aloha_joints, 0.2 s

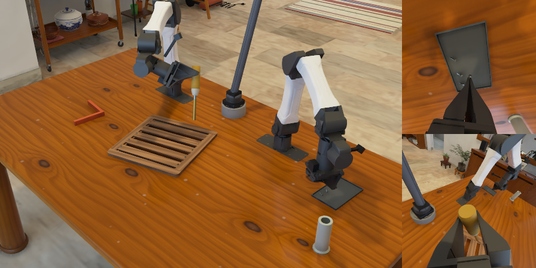R joints 33 3 104 65 22 69, 205 0 254, -46 81 -38, 66 59 46, 31. L joints -61 11 111 58 89 -88, 171 589 40, 1 -1 -100, 45 89 0, 1. Camera 1321 1198 1026, -58 -61 -54, -72 69 -2
[-1.069, 0.188, 1.943, 1.015, 1.558, -1.537, 0.02, 0.574, 0.054, 1.809, 1.134, 0.390, 1.205, 0.42]

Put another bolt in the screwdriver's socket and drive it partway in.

[-1.005, 0.169, 1.931, 1.039, 1.507, -1.385, 0.00, 0.574, 0.054, 1.808, 1.134, 0.390, 1.205, 0.28]
